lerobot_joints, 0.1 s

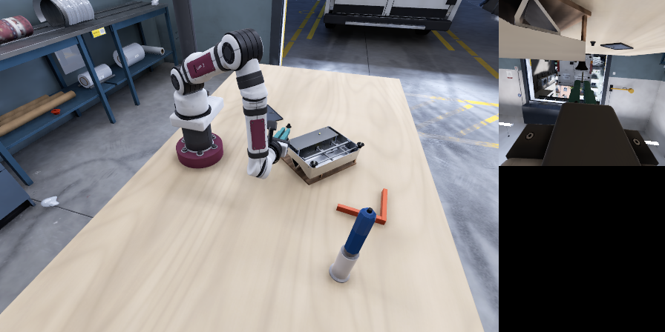R joints 32 56 117 31 102 -23, 300 63 121, 10 98 -16, -99 11 3, 6. Camera 400 -648 591, -23 71 -66, 95 30 0
{"j1.pos": 32.3, "j2.pos": 56.0, "j3.pos": 117.2, "j4.pos": 31.3, "j5.pos": 101.8, "j6.pos": -23.5, "grip.pos": 8}

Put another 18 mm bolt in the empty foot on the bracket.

{"j1.pos": 32.3, "j2.pos": 56.9, "j3.pos": 116.2, "j4.pos": 31.3, "j5.pos": 101.9, "j6.pos": -23.4, "grip.pos": 6}
